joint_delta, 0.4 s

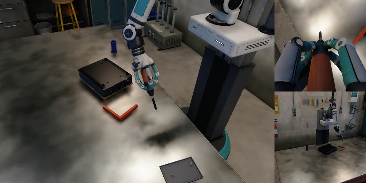R joints 7 41 115 48 46 46, 494 83 173, -10 54 -83, -7 -84 -54, 30, tips 0 -22 146, 22 -6 146, 14 20 146, -13 20 147, -21 -6 146. Torso joints 791. Base. Camera 874 729 773, -34 -68 -65, -90 43 2

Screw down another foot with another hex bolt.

R559428511313472799485t498518490i474510484m478476479r523471473l531512478 B500500500
